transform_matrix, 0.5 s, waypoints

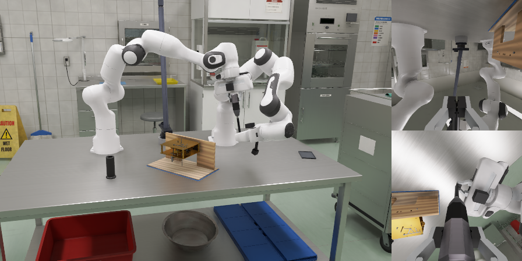R 411 282 347, 23 11 -97, 68 69 24, 33. L 459 308 173, -83 -48 -28, 50 -86 -1, 2. Camera 2079 -364 663, -93 25 -26, 25 97 2
right matrix: -0.698 0.679 0.227 0.411 0.711 0.695 0.110 0.282 -0.083 0.238 -0.968 0.347; gripper: 0.033
left matrix: 0.233 0.504 -0.832 0.459 0.147 -0.864 -0.482 0.308 -0.961 -0.010 -0.276 0.173; gripper: 0.002

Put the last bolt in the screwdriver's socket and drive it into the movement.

right matrix: -0.698 0.677 0.233 0.409 0.712 0.693 0.118 0.281 -0.081 0.248 -0.965 0.351; gripper: 0.000
left matrix: 0.233 0.504 -0.832 0.459 0.147 -0.864 -0.482 0.307 -0.961 -0.010 -0.275 0.174; gripper: 0.004
